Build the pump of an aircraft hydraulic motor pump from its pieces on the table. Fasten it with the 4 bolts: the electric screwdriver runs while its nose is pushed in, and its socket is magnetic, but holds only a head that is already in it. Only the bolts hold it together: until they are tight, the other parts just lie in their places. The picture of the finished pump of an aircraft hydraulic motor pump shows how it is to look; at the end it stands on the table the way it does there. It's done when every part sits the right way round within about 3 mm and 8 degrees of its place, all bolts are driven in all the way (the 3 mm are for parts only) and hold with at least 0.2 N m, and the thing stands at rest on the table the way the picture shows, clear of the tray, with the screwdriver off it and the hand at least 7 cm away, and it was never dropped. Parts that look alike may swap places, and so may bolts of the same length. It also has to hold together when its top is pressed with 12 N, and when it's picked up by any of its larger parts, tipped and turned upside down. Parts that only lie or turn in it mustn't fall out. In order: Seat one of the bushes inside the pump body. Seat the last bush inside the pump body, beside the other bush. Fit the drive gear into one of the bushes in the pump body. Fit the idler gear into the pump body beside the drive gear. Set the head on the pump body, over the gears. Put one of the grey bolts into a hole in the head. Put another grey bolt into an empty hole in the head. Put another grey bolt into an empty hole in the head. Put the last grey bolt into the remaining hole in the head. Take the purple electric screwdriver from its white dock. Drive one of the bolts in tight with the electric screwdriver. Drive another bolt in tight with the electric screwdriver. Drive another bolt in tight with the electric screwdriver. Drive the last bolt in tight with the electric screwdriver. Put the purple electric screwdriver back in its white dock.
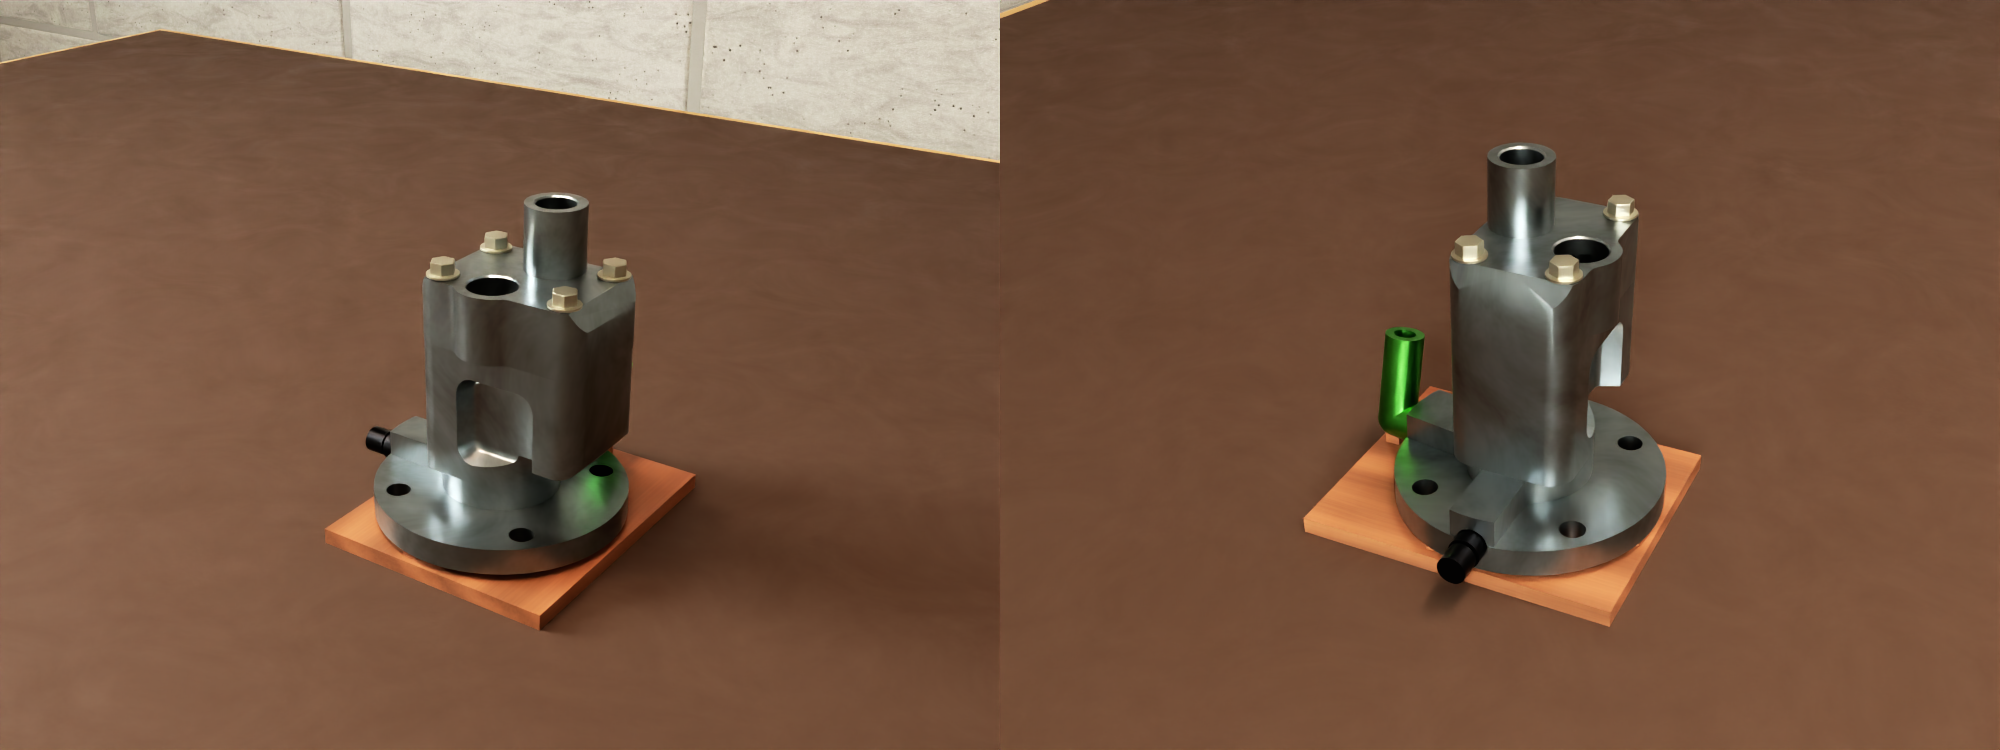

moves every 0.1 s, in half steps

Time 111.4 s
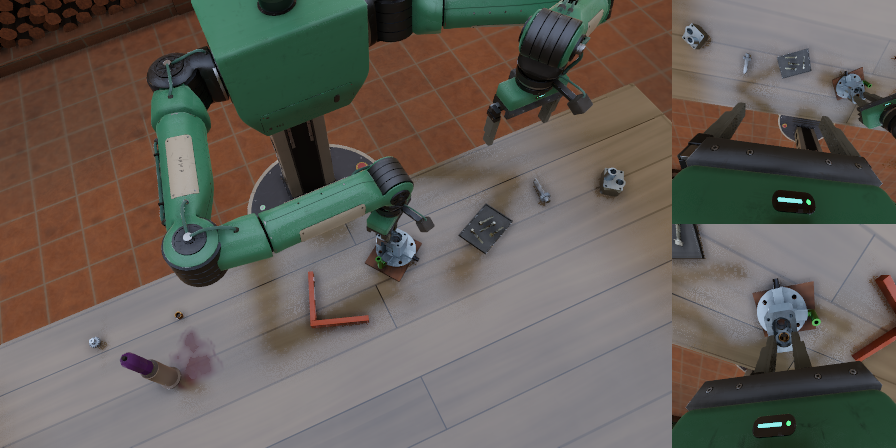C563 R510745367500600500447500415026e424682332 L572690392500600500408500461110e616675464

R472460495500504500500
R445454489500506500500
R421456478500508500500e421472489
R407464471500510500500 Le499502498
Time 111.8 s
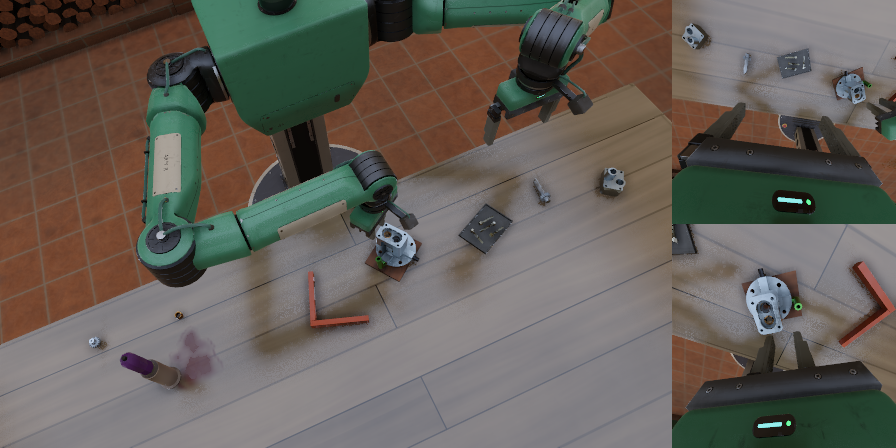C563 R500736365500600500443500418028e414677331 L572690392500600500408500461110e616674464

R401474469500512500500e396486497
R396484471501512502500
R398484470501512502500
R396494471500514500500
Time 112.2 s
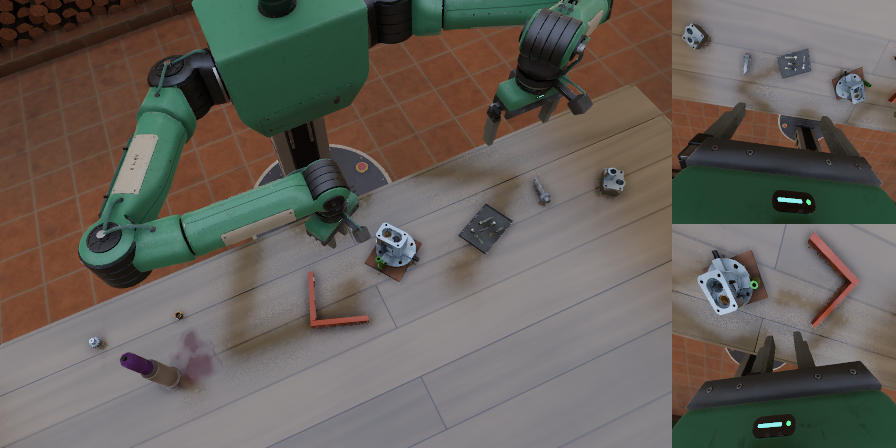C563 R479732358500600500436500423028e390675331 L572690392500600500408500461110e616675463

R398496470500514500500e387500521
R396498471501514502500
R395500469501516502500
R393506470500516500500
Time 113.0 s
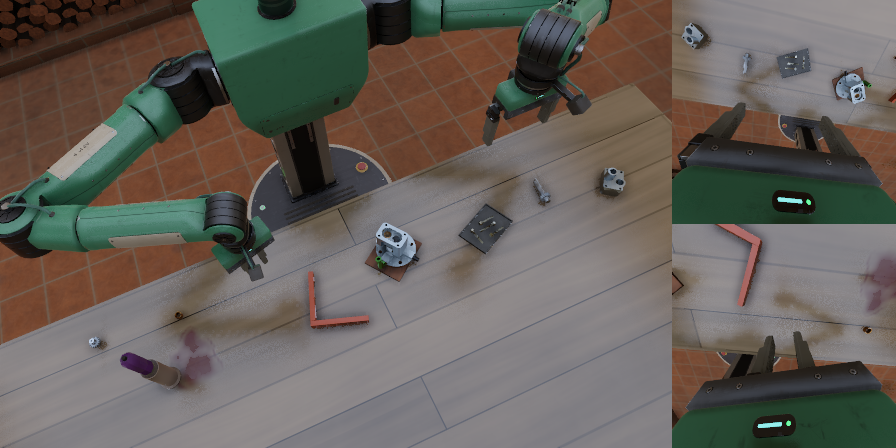C563 R438733345500600500422500438028e342678350 L572690392500600500408500461110e616676463

R393510470498516501500
R396520471500516500500
R401520469501514502500
R403522468499514503500
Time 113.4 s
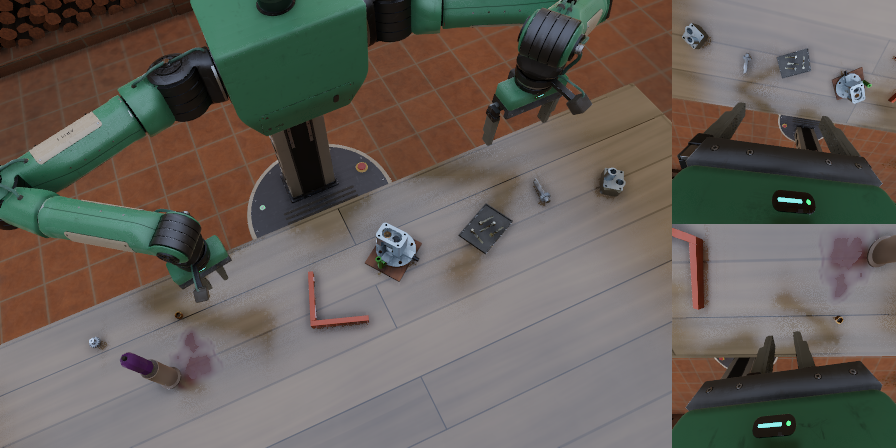C563 R413737337501600500415501448028e325681366 L572690392500600500408500461110e616675464

R405526472498514501500
R403532472500512500500
R411544475500512500500
R423560479498510501500
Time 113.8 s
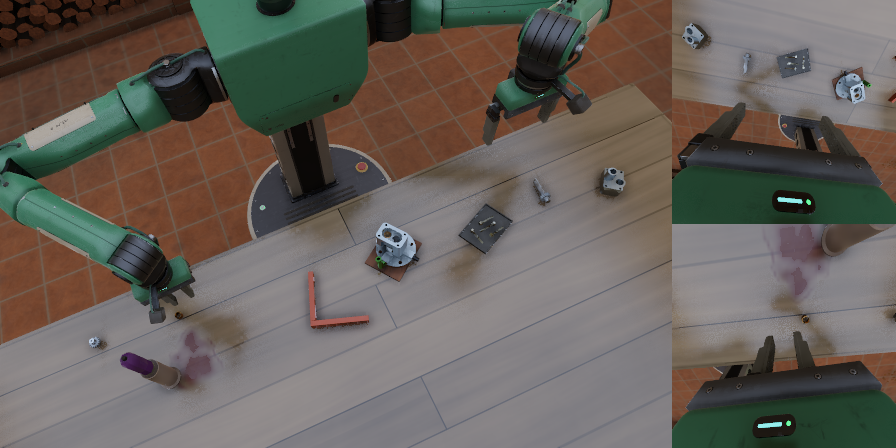C563 R393744331501600500410501456028e314684381 L572690392500600500408500461110e616675463

R443568485498508501500
R462564493498508501500
R481550497
R492534501
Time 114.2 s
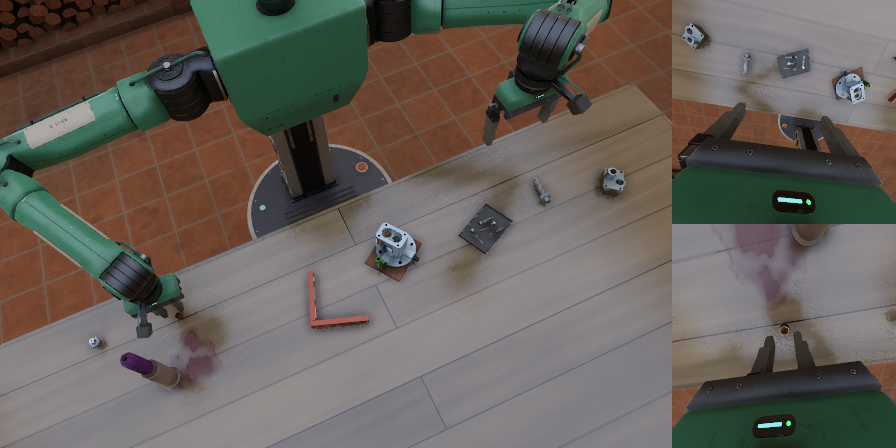C563 R384758329500600499408500461028e312685385 L572690392500600500408500461110e616675463

R499518503
R501506502500500500500
hold
hold
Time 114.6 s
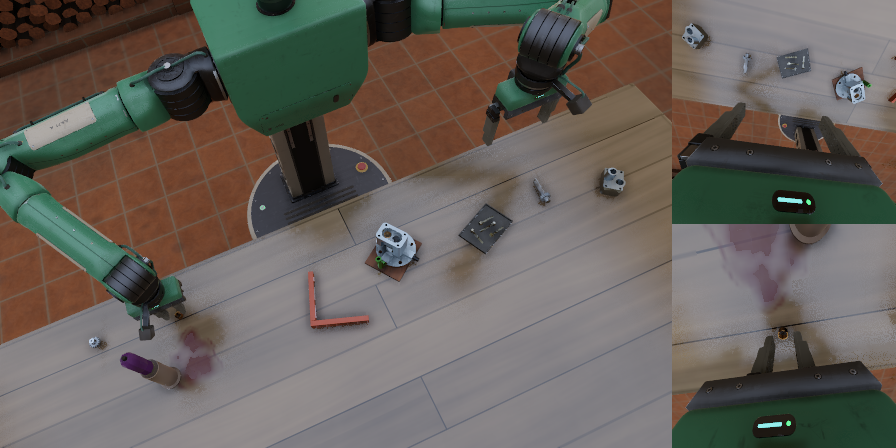C563 R384760329500600499408500461028e312685385 L572690392500600500408500461110e616675463

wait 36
R501500502
R501508502
R500514500
R500510500
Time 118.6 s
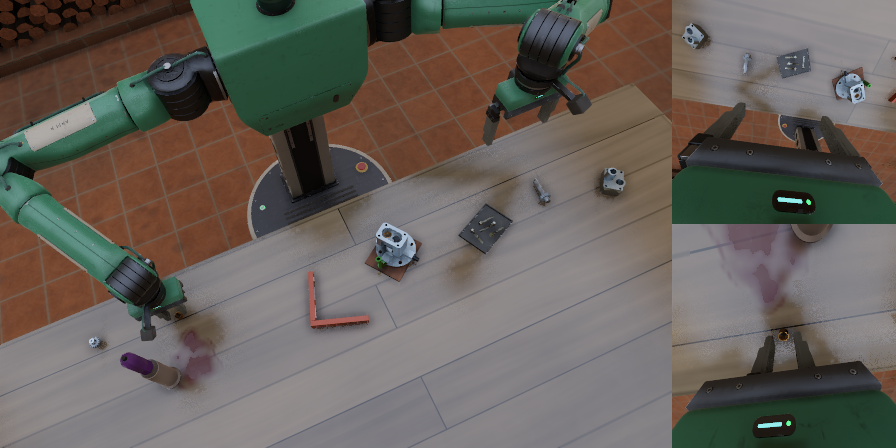C563 R384762328500600500408500461028e312685384 L572690392500600500408500461110e616675463

R501504502
R501502502
R500502500
hold
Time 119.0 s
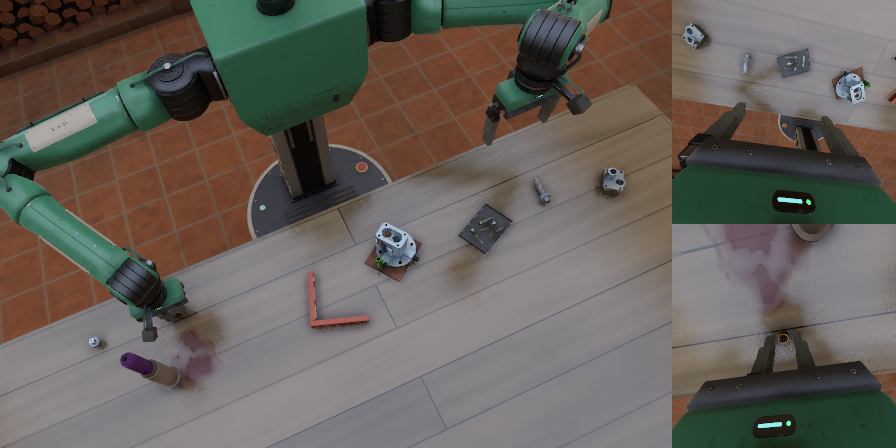C563 R384763328500600500408500461028e313686384 L572690392500600500408500461110e616675463

hold
R501498502
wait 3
R501500502
hold
hold
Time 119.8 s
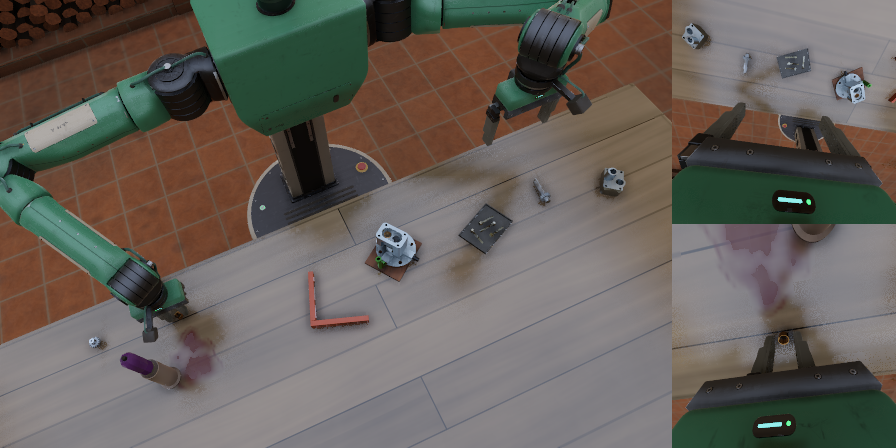C563 R385764328500600500408500461028e313686384 L572690392500600500408500461110e616675463

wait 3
R498498501500502500497
hold
R501498502500500500497
hold
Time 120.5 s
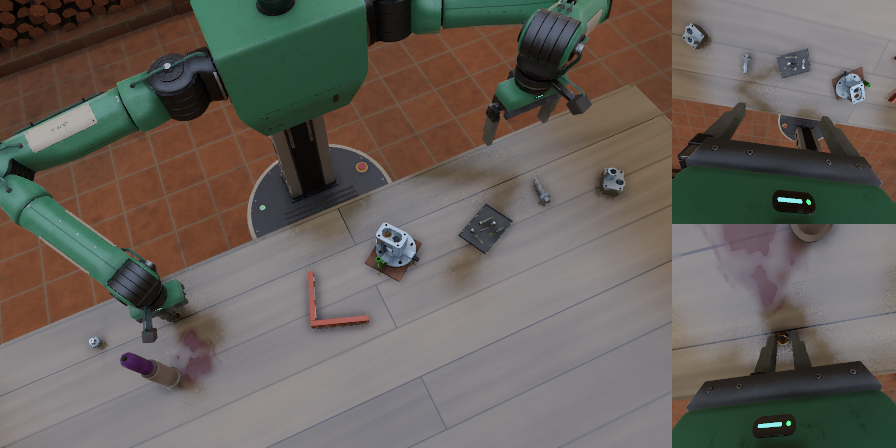C563 R384764328500600500408500462022e313686384 L572690392500600500408500461110e616675463

R501498502500500500497
hold
R499498503500500500497
hold
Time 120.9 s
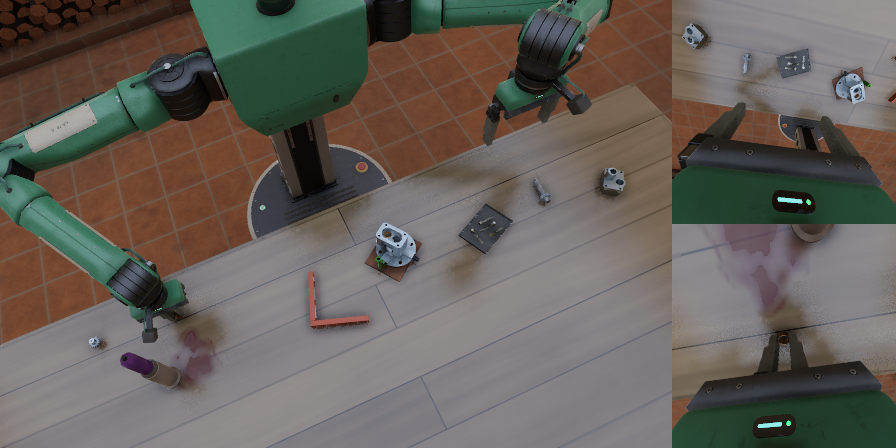C563 R385764328500600500408500462016e313686384 L572690392500600500408500461110e616675463

R498500501500500500497
hold
R501498502
hold
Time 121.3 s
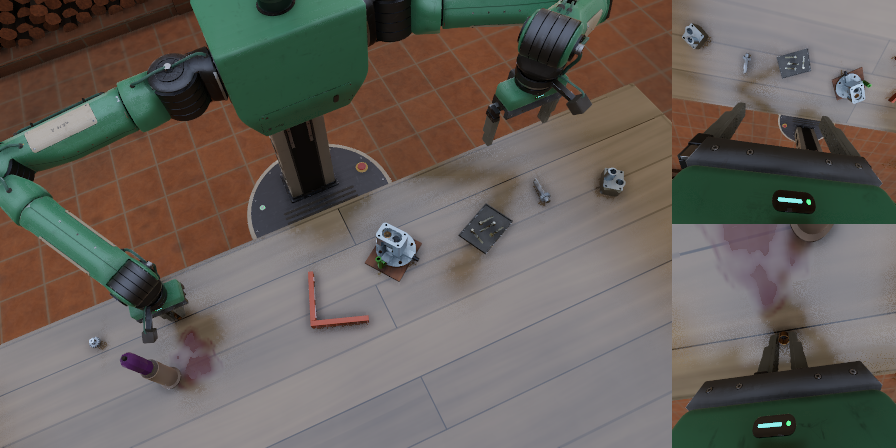C563 R384764328500600500408500462016e313686384 L572690392500600500408500461110e616675463

R501498502
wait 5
R499486503
R499470503
R509446505
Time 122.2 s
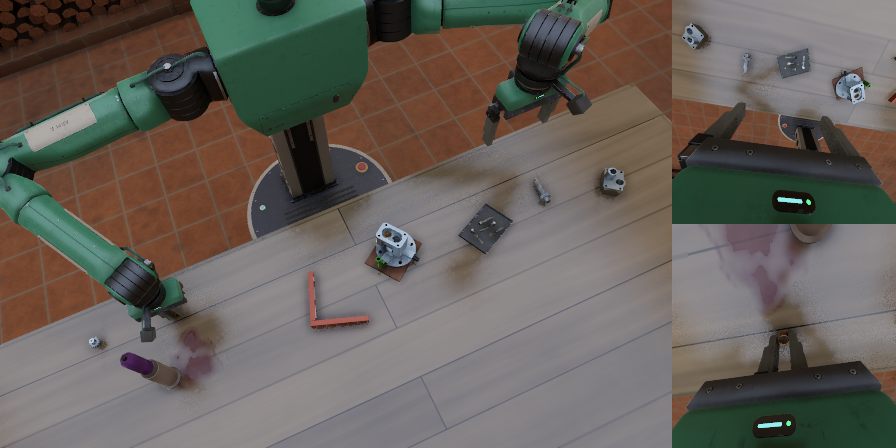C563 R384761328500600500408500462016e312685384 L572690392500600500408500461110e616675463

R522426506
R541418513501498502500
R560420518
R577428521500498500500
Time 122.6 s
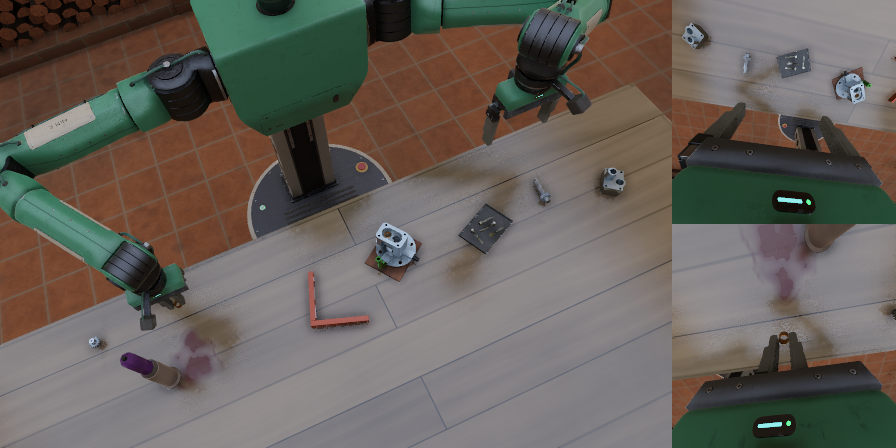C563 R392745330500600500408500461016e314684381 L572690392500600500408500461110e616675463

R588440523e541484434
R598454525500498500500 Le499502498
R602464530e563480418
R603472532500498500500 Le500506496
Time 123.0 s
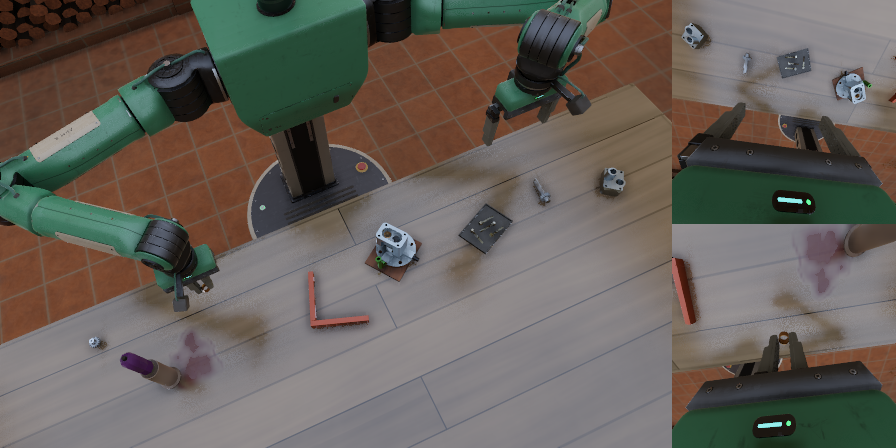C563 R412735336499600500408499460016e325683366 L572690392500600500408500461110e616675464

R604470533e577470421
R605482535502498499500
R606480528
R606488528499498498500
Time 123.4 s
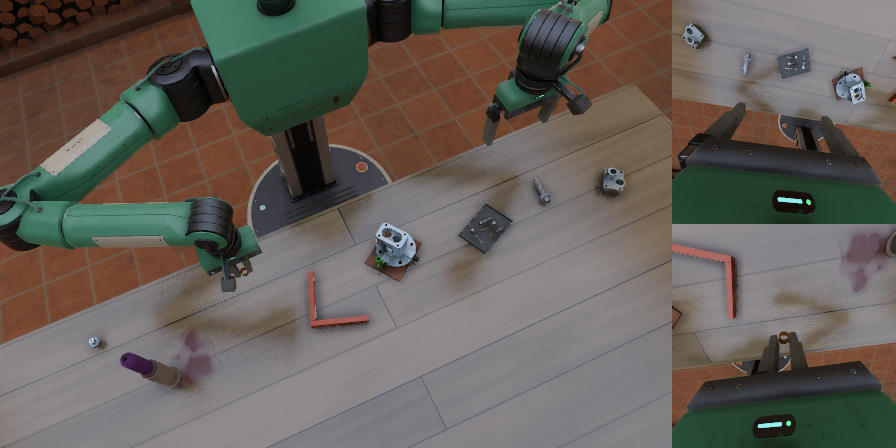C563 R435730342499600500409499459016e342677349 L572690392500600500408500461110e616676463

R603496532499496498500e604486438
R602498534
R605494535
R607494534502498499500
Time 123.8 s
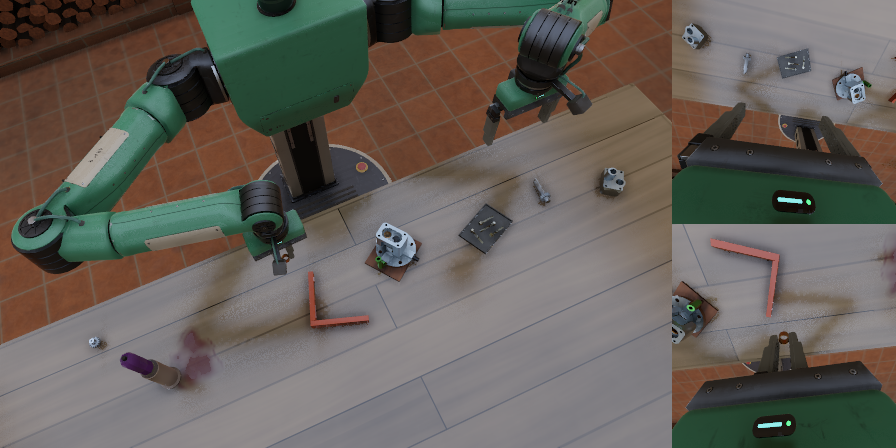C563 R454730348500600500410499457016e365675337 L572690392500600500408500461110e616676463

R607496534e617488464
R606498533499498498500
R604500533
R604504533499498498500
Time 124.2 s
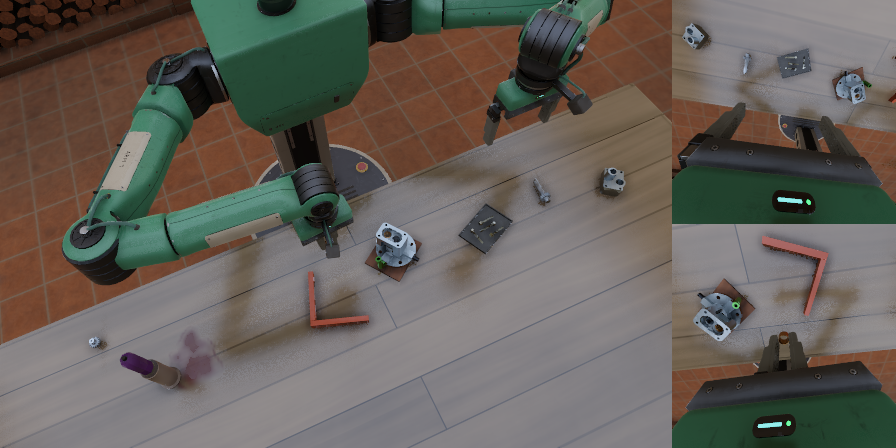C563 R480729355499600500410500456016e391673331 L572690392500600500408500461110e616676463

R605508531
R602514530499498498500e610504502
R598520529
R590530526499498498500
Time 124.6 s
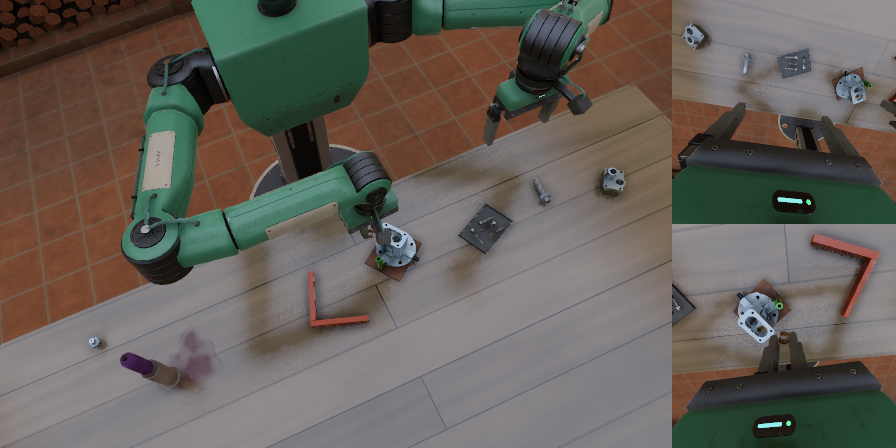C563 R502733362500600500411500455016e415674331 L572690392500600500408500461110e616676463

R579542522
R552546514
R525540507
R504528500
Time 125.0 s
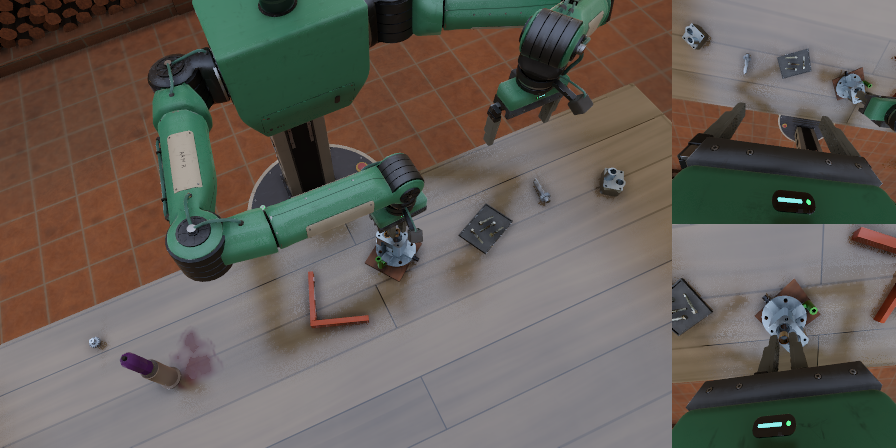C563 R515742365500600500411500455016e428679333 L572690392500600500408500461110e616676463

R498514496
hold
hold
hold
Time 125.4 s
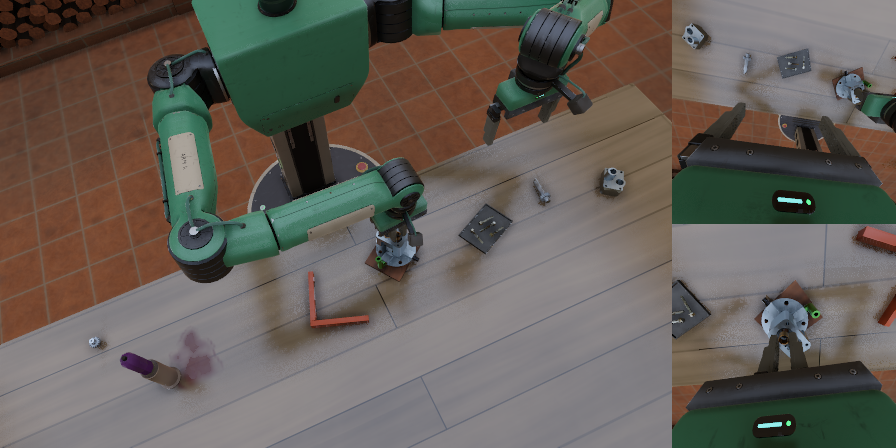C563 R515744365500600500411500455016e428680333 L572690392500600500408500461110e616676463

R496498502
hold
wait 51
R498498501500500500494
R496500502
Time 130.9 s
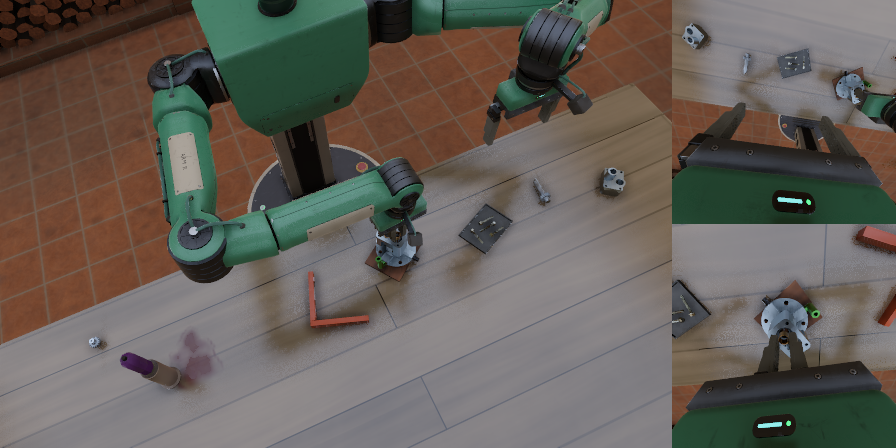C563 R515744365500600500411500455015e428680333 L572690392500600500408500461110e616676463

R494502502502500499494
hold
R496502500
R496502502501498502500
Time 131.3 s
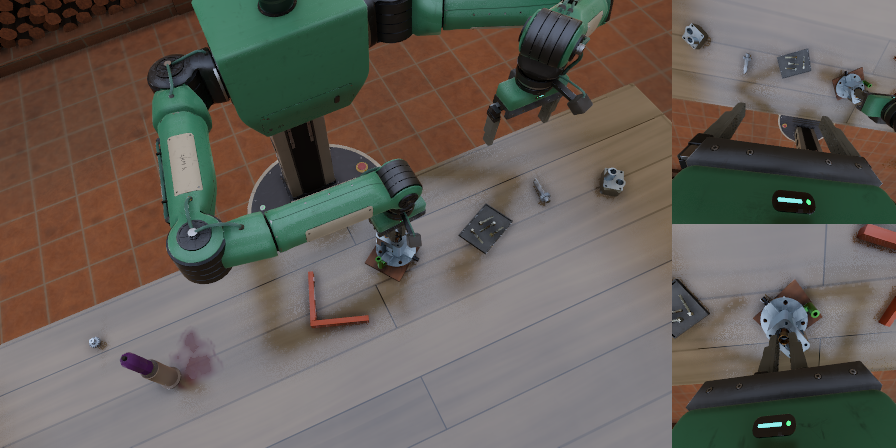C563 R514744365500600501411501455015e427681333 L572690392500600500408500461110e616676463

R498502501
R498502501500500500500
R498504501
R496504502
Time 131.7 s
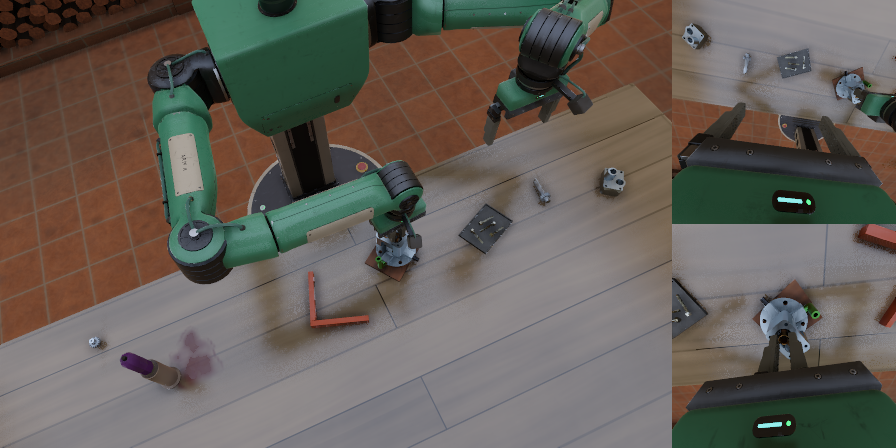C563 R514745365500600501411500454015e427681333 L572690392500600500408500461110e616676463

hold
R497502499
R497502499
hold
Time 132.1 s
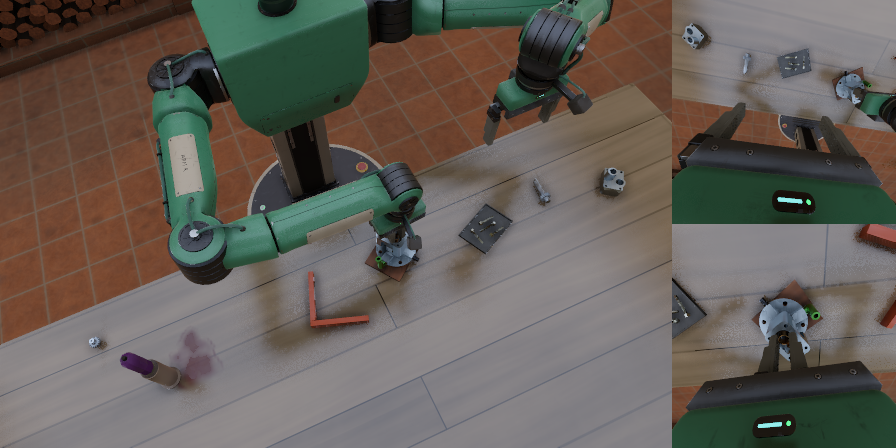C563 R514746365500600501411500454015e427682333 L572690392500600500408500461110e616676463

R496502502500500500514
R497502503500500500507
hold
R498498501
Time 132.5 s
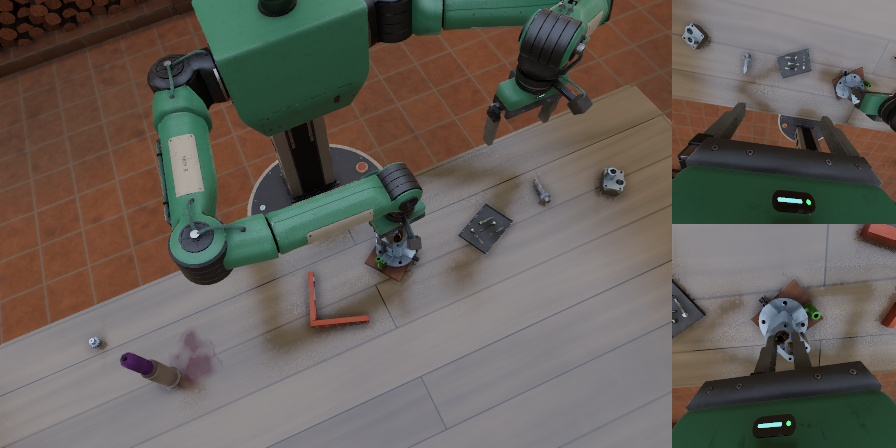C563 R514747365500600501411500454022e427682333 L572690392500600500408500461110e616676463

hold
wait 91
R498496501500486500500
R497492503500468500500
R497490503499456498500
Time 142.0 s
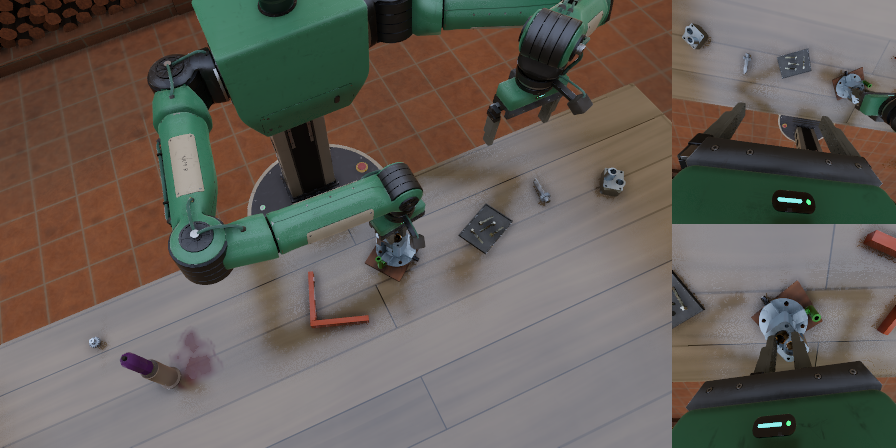C563 R514746365499600501417500445022e427682333 L572690392500600500408500461110e616676463

R498490505499450498500
R501492506500450500500
R501494508500454500478
R502496506499468498500
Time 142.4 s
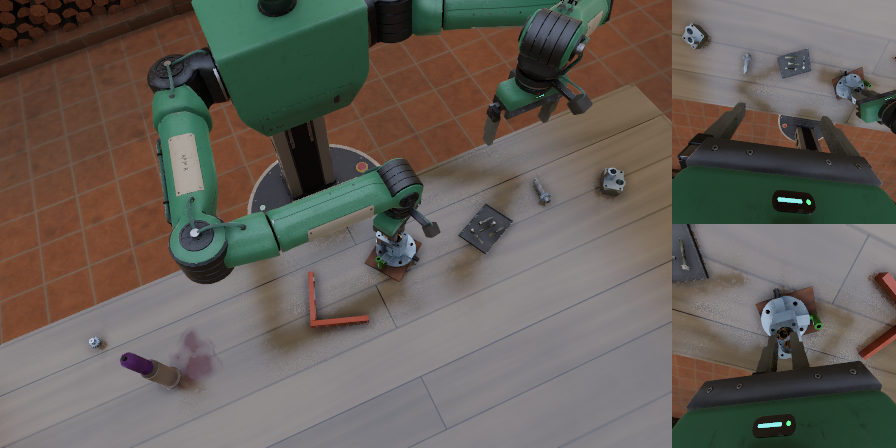C563 R514745366500600501438500422019e428682333 L572690392500600500408500461110e616676463

R499496503499486498500
R498498501500496500500
hold
hold
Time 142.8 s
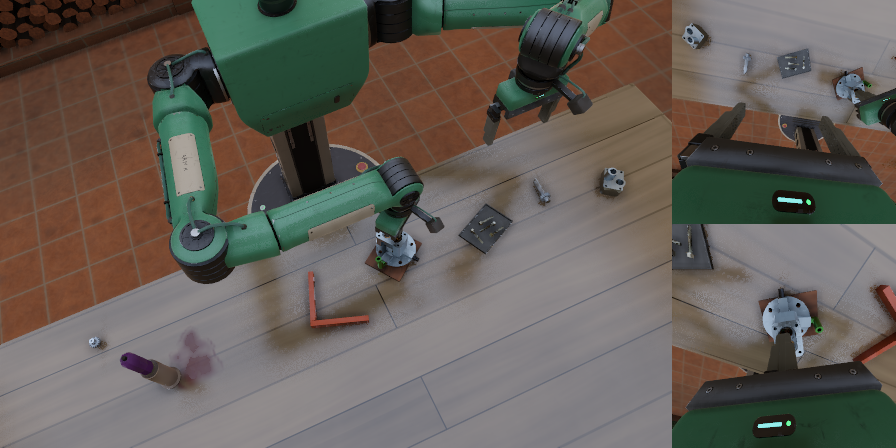C563 R515744366500600500447500415000e428682333 L572690392500600500408500461110e616676463

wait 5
R498500501
R498502501
R497504499
hold
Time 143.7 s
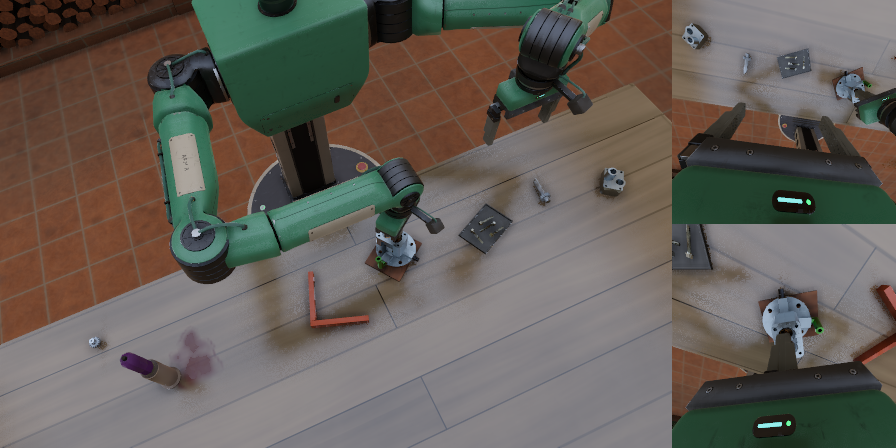C563 R515745366500600500447500415000e428682333 L572690392500600500408500461110e616676463

R496500500
R496500500
R495500498
R495500498
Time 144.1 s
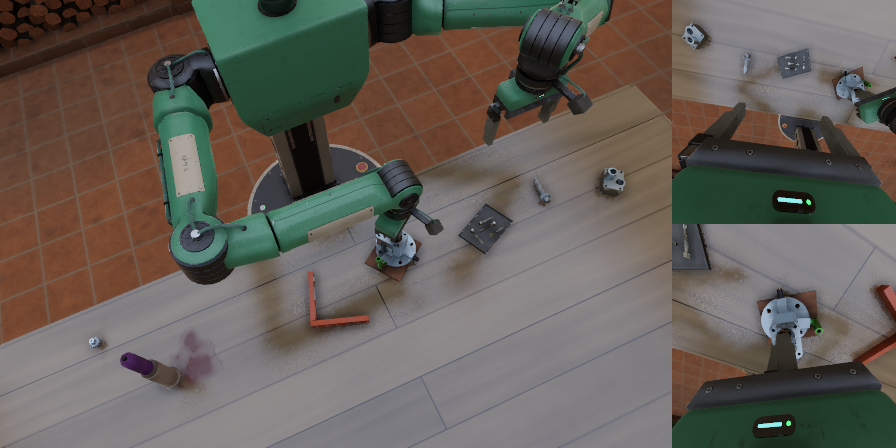C563 R515746366500600500447500415000e428682333 L572690392500600500408500461110e616676463

R493500499
hold
R496500500
hold
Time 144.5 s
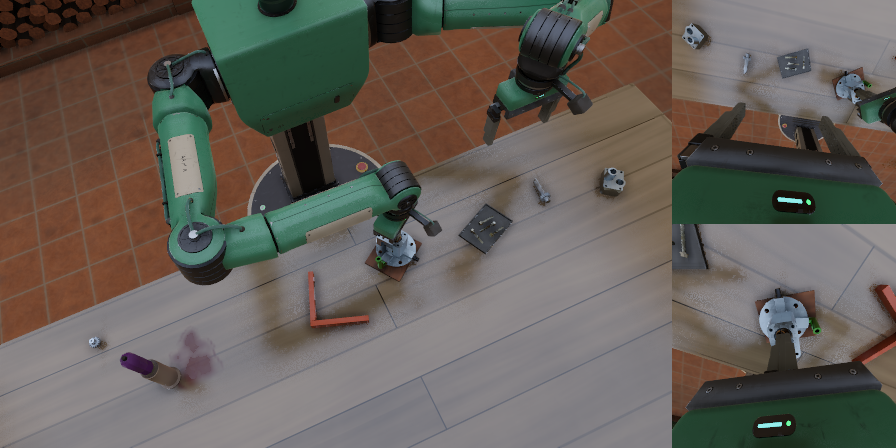C563 R514746365500600500447500415000e427682333 L572690392500600500408500461110e616676463

R496504500
R495510498
R496512500
R498510501
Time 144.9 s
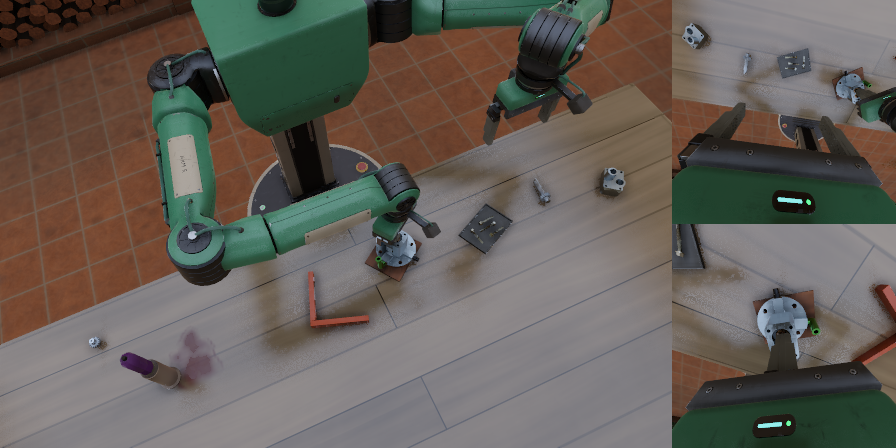C563 R513747365500600500447500415000e426683333 L572690392500600500408500461110e616676463

R498506501
hold
hold
hold
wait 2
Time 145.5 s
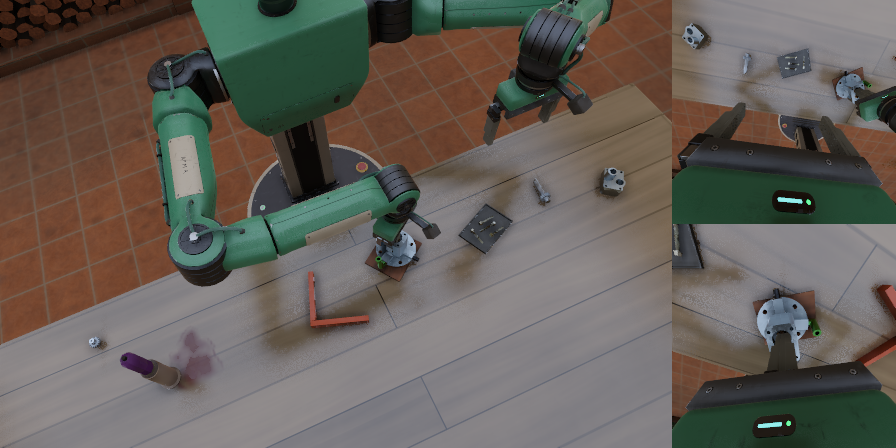C563 R513748365500600500447500415000e427683333 L572690392500600500408500461110e616676463

R499494503
R499488503
R501484502
R501486502500500500522
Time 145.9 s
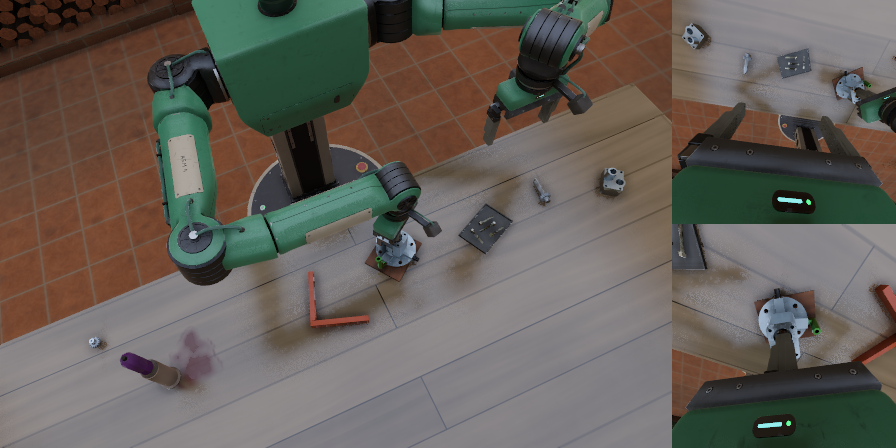C563 R514746365500600500447500415000e427683333 L572690392500600500408500461110e616676463

R498490501e503488501
R498494501
hold
hold
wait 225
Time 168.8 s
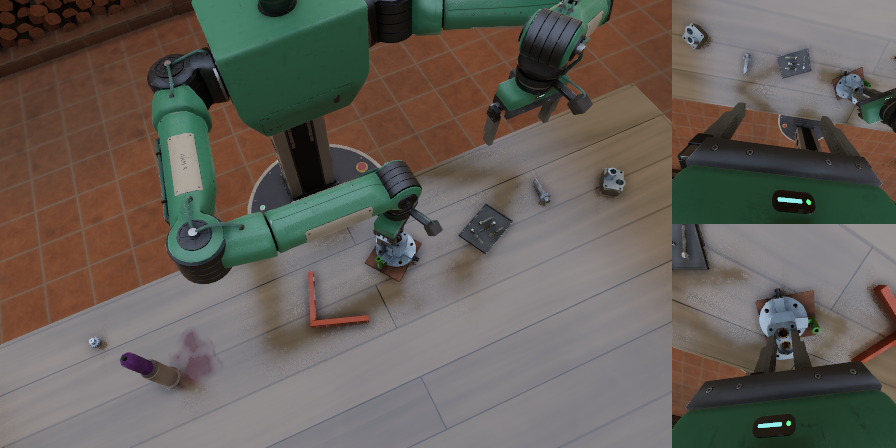C563 R514745365500600500447500415022e427681333 L572690392500600500408500461110e616676463

L498498501500500500460
R496488502 L507508501500500500460e501492513
R494476502 L518522501502500499460e502488525
R485460506 L536540502504502500460e504490533
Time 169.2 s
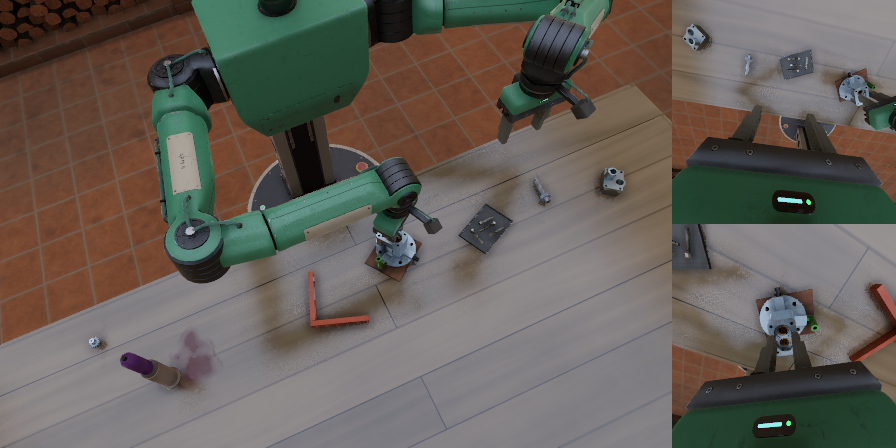C563 R513742365500600500447500415022e427680333 L575693392500600501408500462054e616674466

R473446507 L552558499508504503460
R447446508 L562572502512506503500e505518526
R420462511 L564582503514506503500
R404476511 L562580502517506504500
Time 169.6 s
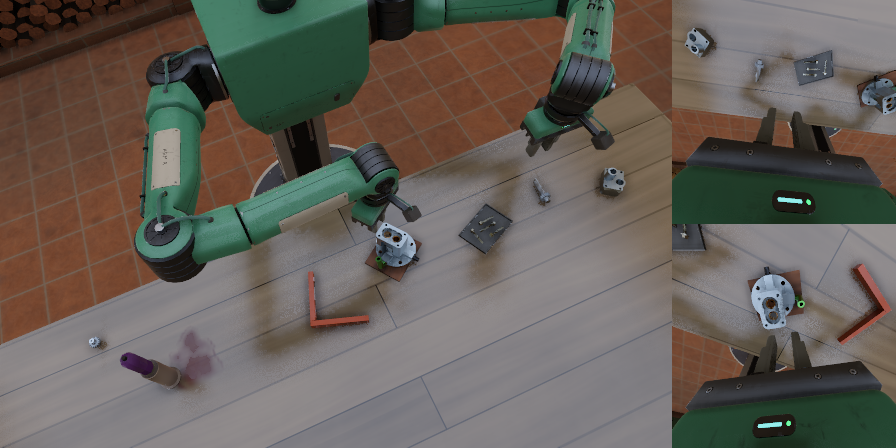C563 R501733367500600500447500415022e417673331 L589709392497599510406501465024e617677472

R401492513 L559580505517506504500
R409502511500500500500 L558584503518508505500
R420504513 L556588504518508505500
R438504512 L551594502518508505500
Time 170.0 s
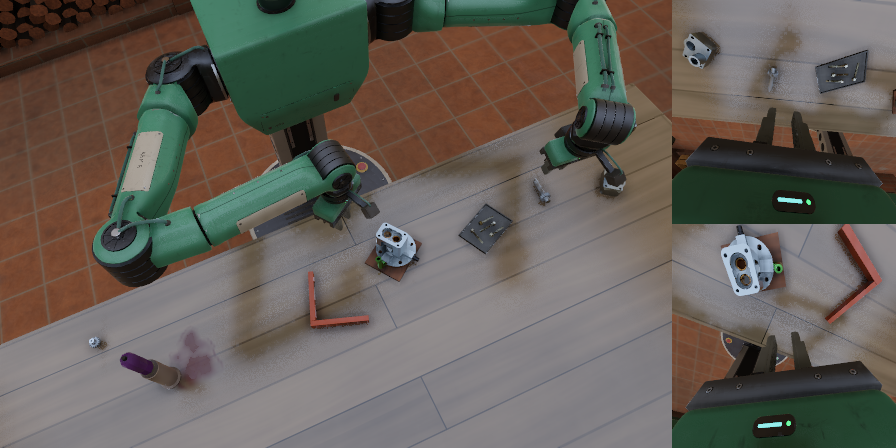C563 R483733369501600500447500415022e400673330 L601728393493597524404501471024e617683472

R456502510 L543598499517506504500e497522473
R475500507 L532600499517506504500
L522596499512506503500
L512582502510504502500
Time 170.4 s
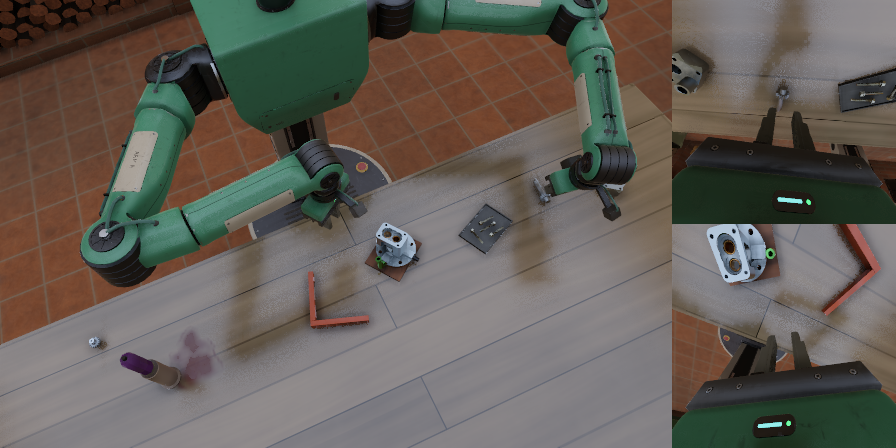C563 R479733370500600500447500415022e395673330 L608747392491593534403500475024e616689467

L505564502507502501500
L501542502
L499522503
L498508501
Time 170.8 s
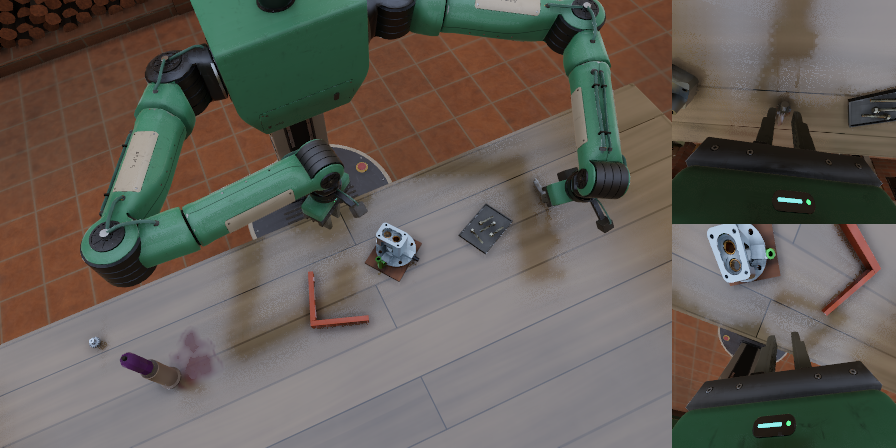C563 R479733370500600500447500415022e395673330 L609758393491592538403500475024e616693464

L498504501
hold
hold
hold
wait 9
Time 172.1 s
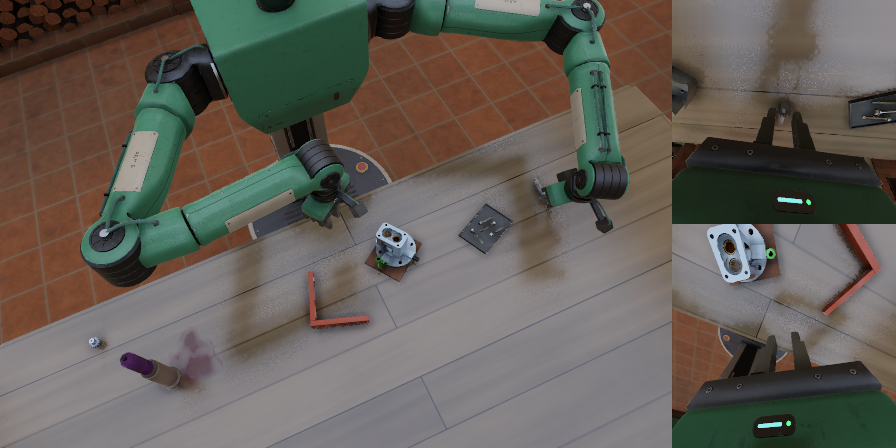C563 R479733370500600500447500415022e395673330 L609758393491592537403500475024e616693464

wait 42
L496502502500502500500
L496512500
L496520500
L497520499
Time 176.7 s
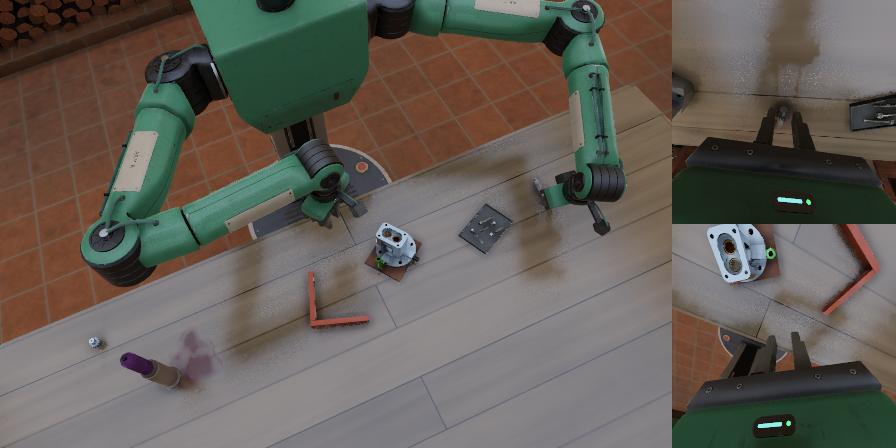C563 R479733370500600500447500415022e395673330 L608761392491592538403500476024e615694464

L498516501
L498508501
L498504501
hold
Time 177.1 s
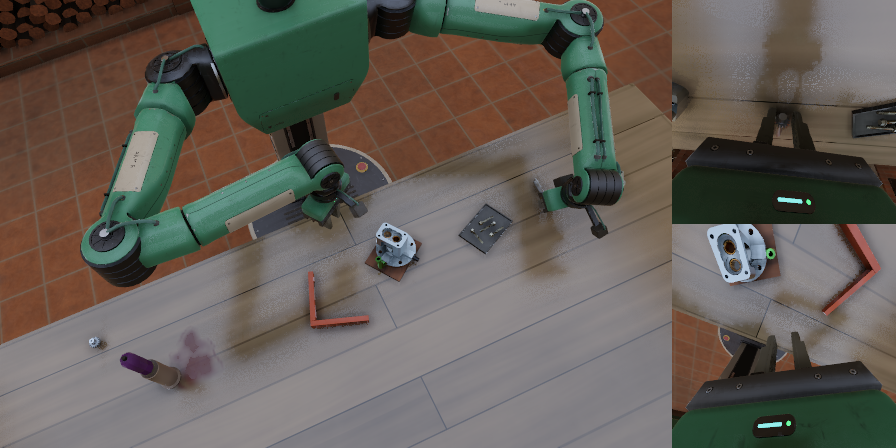C563 R479733370500600500447500415022e395673330 L608764392491592538403500476024e615695463

L498500501
L498498501500500500476
L498498501
hold
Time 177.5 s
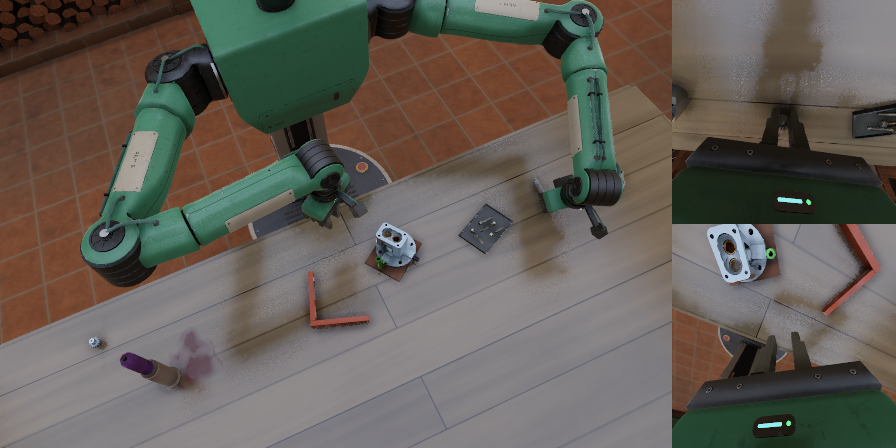C563 R479733370500600500447500415022e395673330 L608764392491592538403500476014e615695463

hold
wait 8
L498488501
L496472502498500501500
L493450499494504507500
